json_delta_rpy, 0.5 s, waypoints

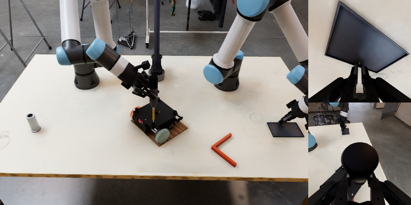R 513 -10 288, 14 77 -63, 98 -17 0, 33. L 402 635 34, -34 -22 -91, 54 -84 0, 8. Camera 1334 13 937, -76 -2 -65, -2 100 0

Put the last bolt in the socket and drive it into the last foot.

{"right": {"position": {"x": -0.1, "y": -0.1, "z": 0.9}, "rotation": {"roll": -0.1, "pitch": -0.2, "yaw": 0.0}, "grip": 0.27}, "left": {"position": {"x": 0.6, "y": -0.1, "z": -2.1}, "rotation": {"roll": 0.0, "pitch": -0.1, "yaw": 0.0}, "grip": 0.11}}
